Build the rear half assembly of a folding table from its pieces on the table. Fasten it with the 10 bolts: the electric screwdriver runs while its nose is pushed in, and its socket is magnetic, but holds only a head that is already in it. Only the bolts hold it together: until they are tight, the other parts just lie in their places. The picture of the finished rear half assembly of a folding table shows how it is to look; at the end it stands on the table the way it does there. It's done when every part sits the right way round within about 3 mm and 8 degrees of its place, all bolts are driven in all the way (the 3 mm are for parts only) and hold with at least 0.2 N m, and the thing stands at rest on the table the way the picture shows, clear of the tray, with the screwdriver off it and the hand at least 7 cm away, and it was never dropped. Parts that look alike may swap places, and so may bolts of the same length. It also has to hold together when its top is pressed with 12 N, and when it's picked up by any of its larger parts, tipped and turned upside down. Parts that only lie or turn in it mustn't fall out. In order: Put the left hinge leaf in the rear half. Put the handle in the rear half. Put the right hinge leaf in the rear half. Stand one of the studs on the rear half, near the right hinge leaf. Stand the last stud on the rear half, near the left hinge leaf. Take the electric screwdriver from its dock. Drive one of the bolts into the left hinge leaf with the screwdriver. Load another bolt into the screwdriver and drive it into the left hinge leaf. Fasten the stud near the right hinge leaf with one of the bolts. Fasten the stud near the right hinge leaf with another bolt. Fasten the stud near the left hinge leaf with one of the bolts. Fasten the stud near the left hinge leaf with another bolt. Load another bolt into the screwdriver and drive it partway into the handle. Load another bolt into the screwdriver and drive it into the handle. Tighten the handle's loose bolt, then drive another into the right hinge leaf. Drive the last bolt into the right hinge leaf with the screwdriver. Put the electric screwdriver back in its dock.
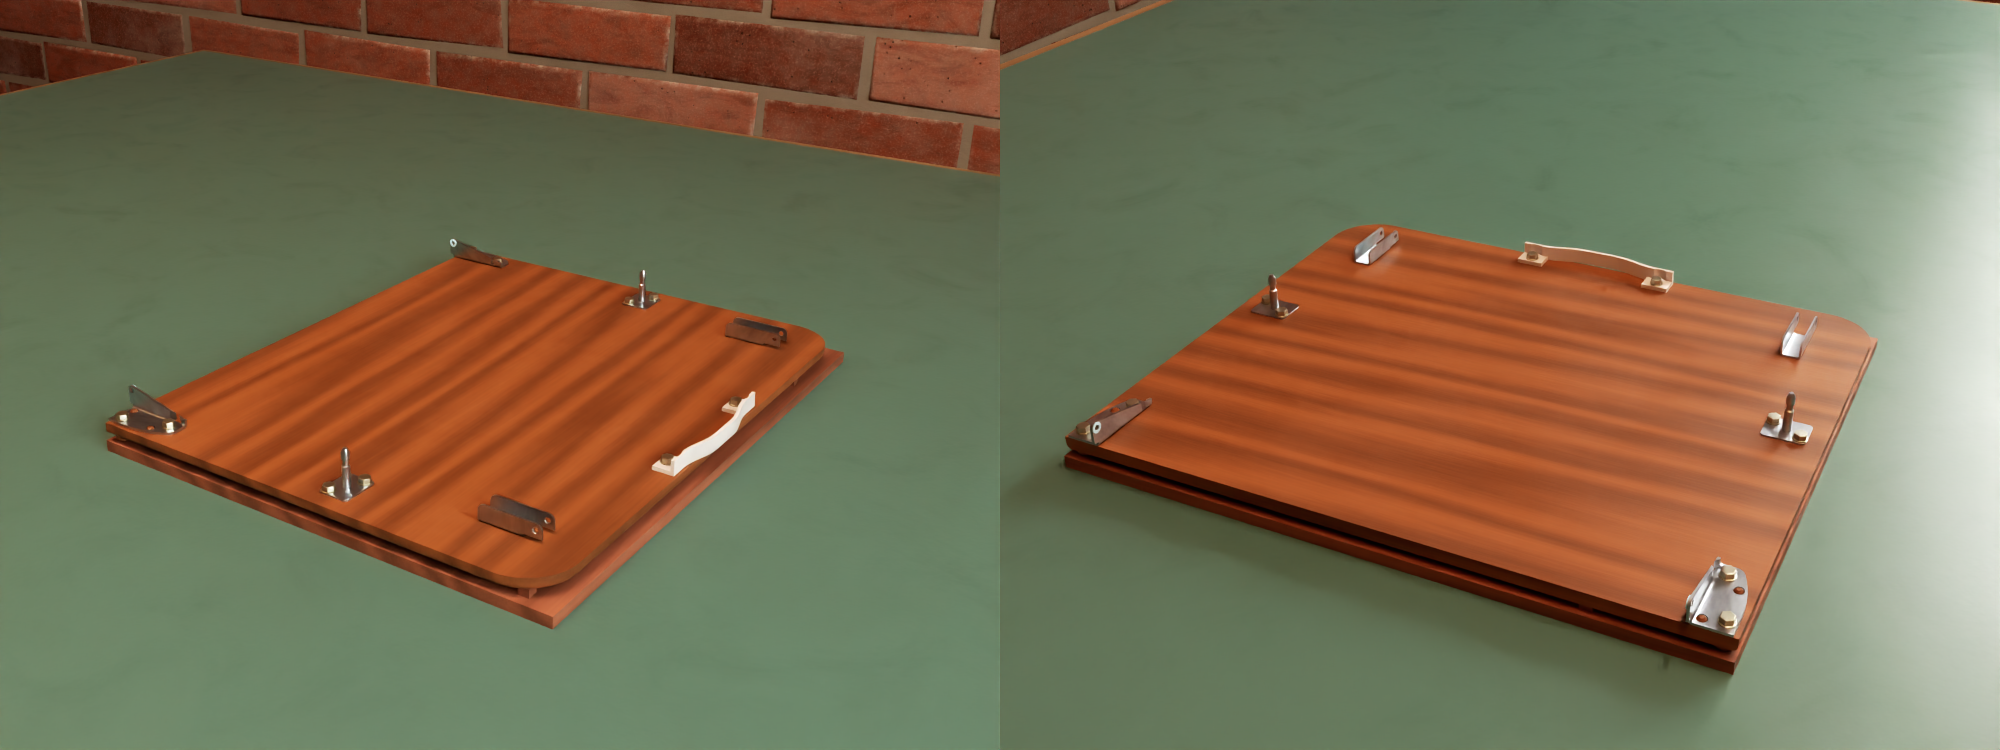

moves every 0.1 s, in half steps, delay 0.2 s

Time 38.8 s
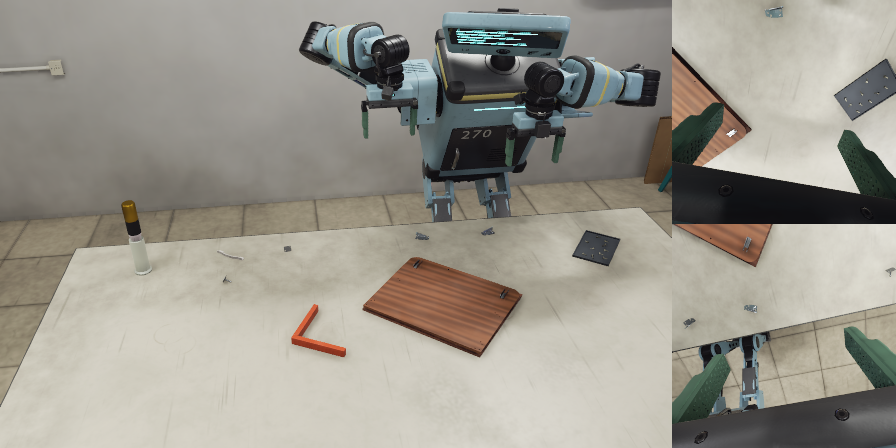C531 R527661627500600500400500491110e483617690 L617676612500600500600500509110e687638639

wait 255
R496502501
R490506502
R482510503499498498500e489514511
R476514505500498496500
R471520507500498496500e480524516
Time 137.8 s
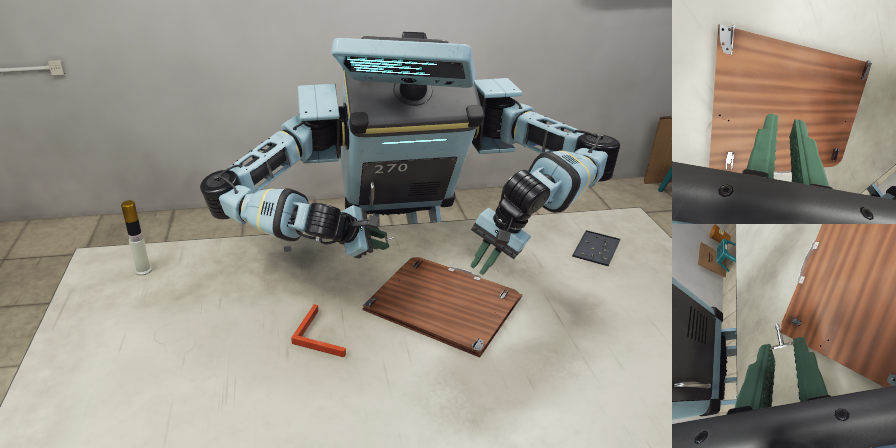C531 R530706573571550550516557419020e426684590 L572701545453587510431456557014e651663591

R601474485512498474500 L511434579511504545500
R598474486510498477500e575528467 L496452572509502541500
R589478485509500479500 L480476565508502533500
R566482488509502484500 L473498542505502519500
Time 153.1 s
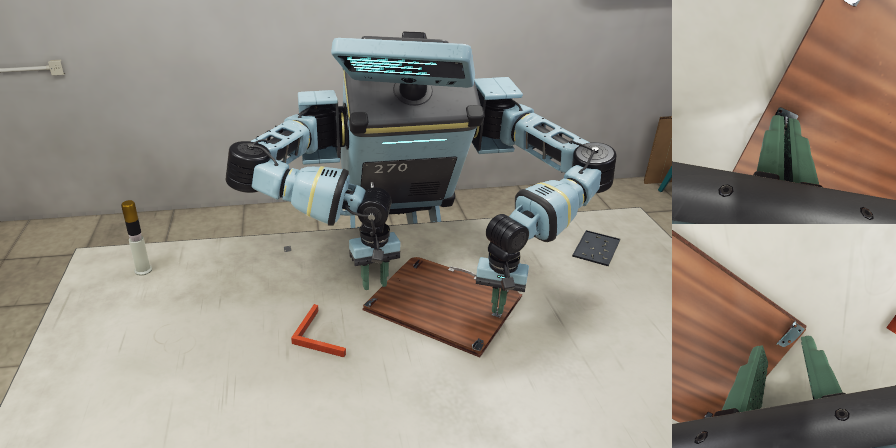C531 R514727554500600500403500475034e442656577 L587740544501600500406501534003e647669589

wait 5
L503506501
L505508502
hold
L501506502
hold
L502506499
hold
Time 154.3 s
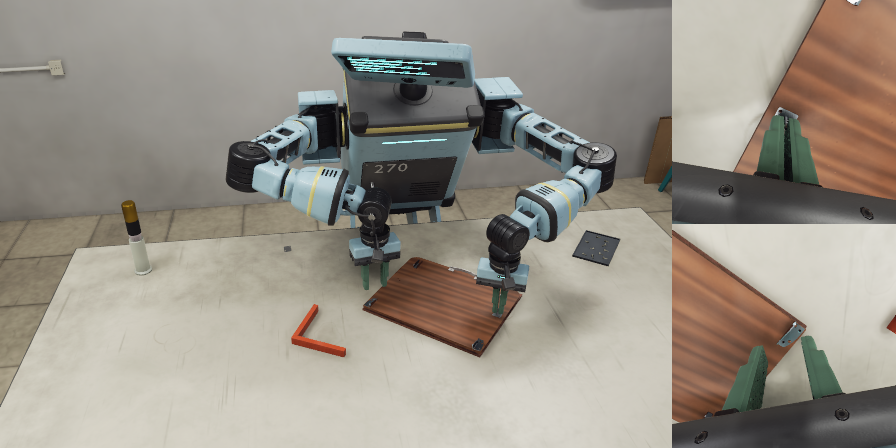C531 R514727554500600500403500475034e442656577 L587740544501600500406501534003e647669589

L503506501
L501506502
L500506500
hold
L500508500
hold
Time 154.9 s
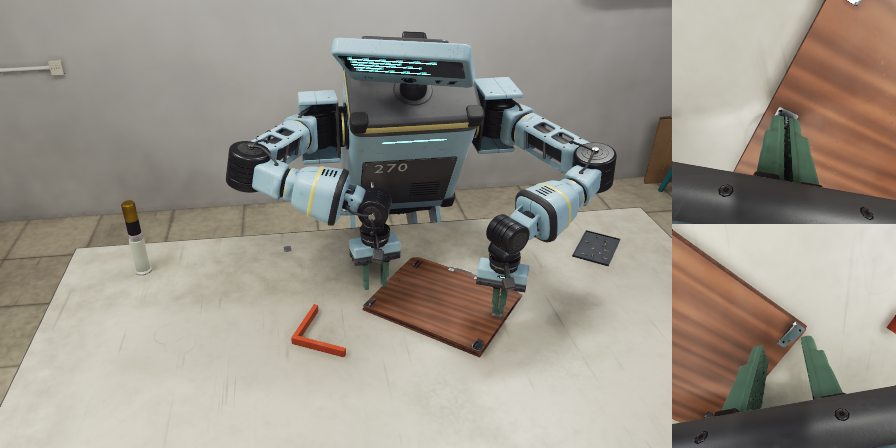C531 R514727554500600500403500475034e442656577 L587740544501600500406501534003e647669589

L503508501
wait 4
L501508502502500499515
L501508502502500499509
L500506500
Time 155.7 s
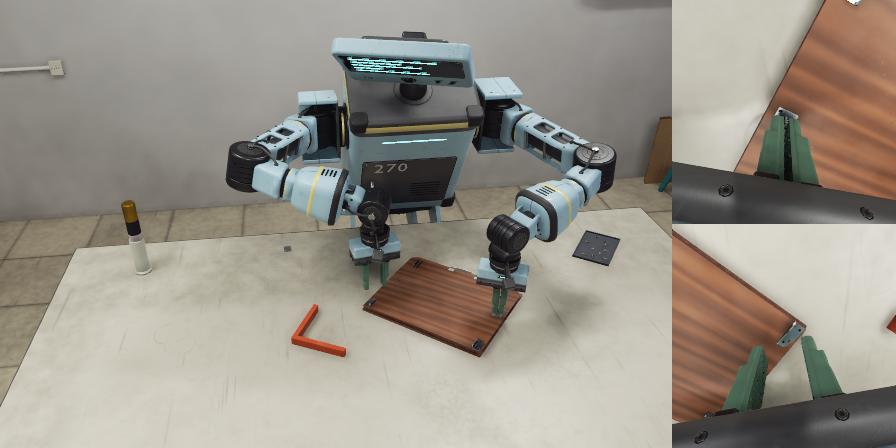C531 R514727554500600500403500475034e442656577 L587741544501600501406500534014e647669589

hold
L500498500
L501488502
L501472504
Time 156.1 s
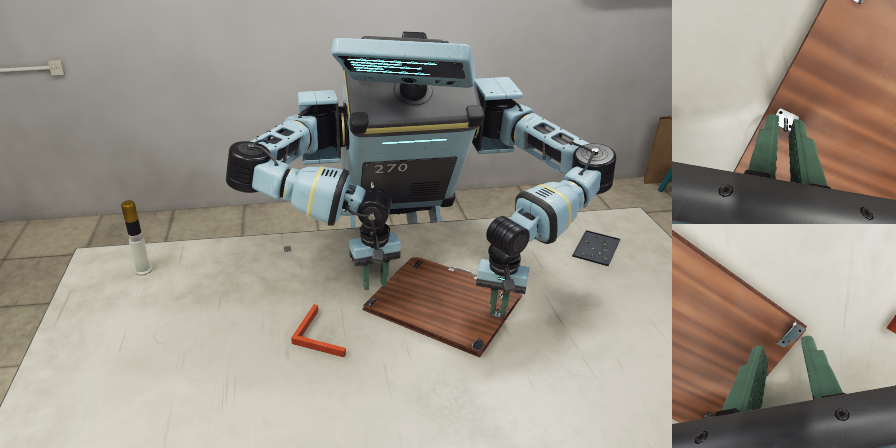C531 R514727554500600500403500475034e442656577 L587741544501600501406501534012e647670589

L503450501
L501432497
L500436496
L501456497
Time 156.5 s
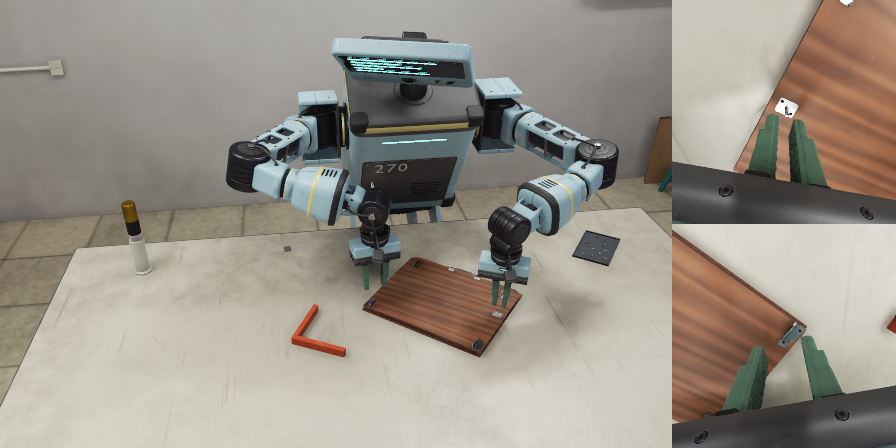C531 R514727554500600500403500475034e442656577 L587729544501600501406501534012e648665589

L502476499500500500500
hold
hold
hold
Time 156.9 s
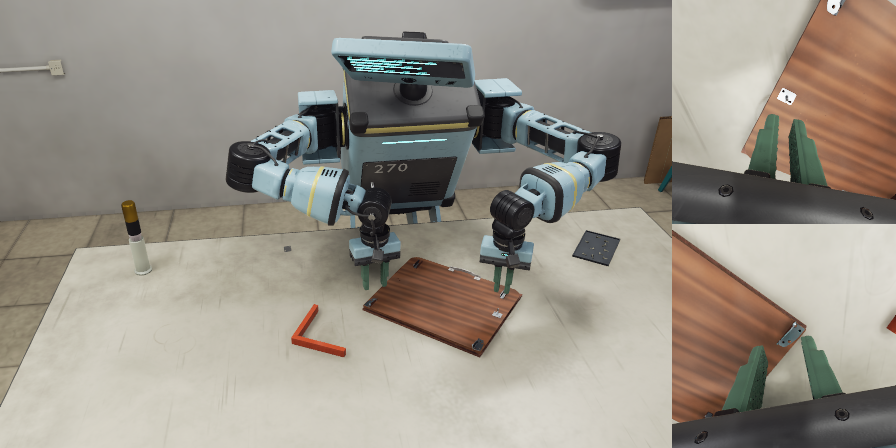C531 R514727554500600500403500475034e442656577 L588725544501600501406501534012e648662590

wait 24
B498499500
B493495500
L499498503 B486490500
B479485500
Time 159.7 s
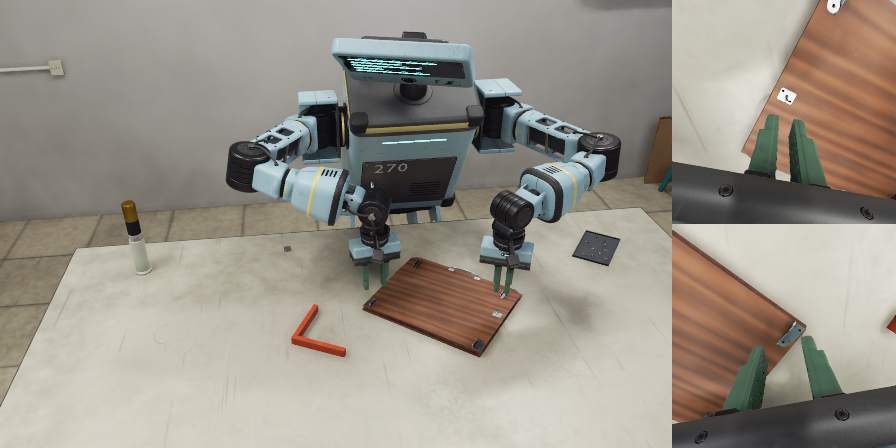C531 R513728556500600500403500475034e441656578 L586725545501600501406500534012e647662591

B473480500
B467475500
B461472500
B457469500
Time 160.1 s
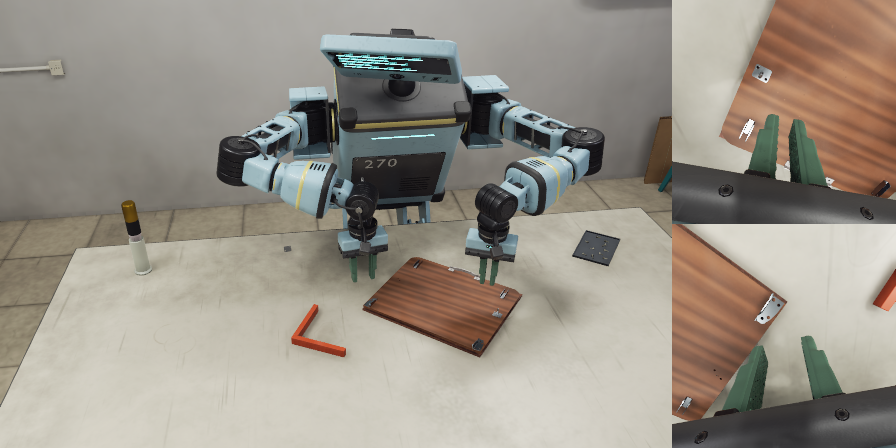C531 R502728568500600500403500475034e432656588 L576725557501600501406500534012e638662601

B454466500
B451464500
B450464500
B450464500
